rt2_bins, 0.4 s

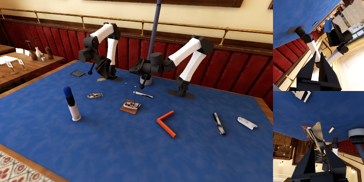R 267 -209 137, 8 79 -61, -97 -8 -23, 31. L 203 -61 183, -18 -97 -15, 57 -23 79, 15. Camera 900 226 560, -77 -26 -58, -35 94 4

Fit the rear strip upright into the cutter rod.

0 92 159 136 153 120 156 159 128 128 128 128 128 128 204
